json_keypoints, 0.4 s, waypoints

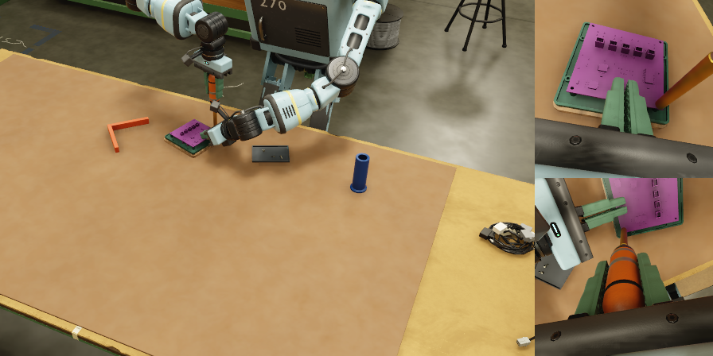R 452 -92 175, 0 0 -100, -30 -96 0, 31. L 495 -105 43, -25 -80 -55, -95 30 0, 3. Base. Camera 1856 671 1161, -71 -30 -64, -40 92 2
{"right": {"points": [451.6, -91.4, 295.3, 459.6, -67.7, 175.3, 444.6, -116.1, 175.4]}, "left": {"points": [525.0, -9.0, 108.3, 483.9, -101.5, 42.9, 506.0, -108.5, 42.9]}, "base": [0.0, 0.0, 0.000]}

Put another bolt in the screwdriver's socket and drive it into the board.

{"right": {"points": [452.2, -92.2, 309.0, 455.0, -82.6, 189.0, 449.1, -101.7, 189.0]}, "left": {"points": [524.6, -10.2, 104.7, 481.9, -101.3, 38.1, 507.3, -109.3, 38.1]}}
